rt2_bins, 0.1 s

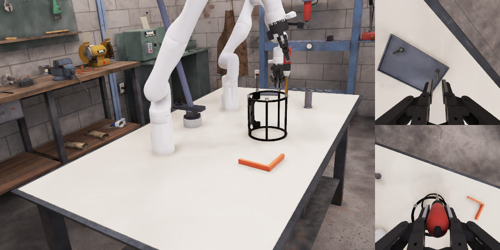R 487 28 371, 27 9 -96, 34 -94 0, 31. L 210 747 61, 0 0 -100, 71 71 0, 18. Camera 917 -1345 588, -54 77 -34, 83 55 -8

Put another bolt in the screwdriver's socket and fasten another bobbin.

0 128 128 128 128 128 128 251 128 128 128 128 128 128 201
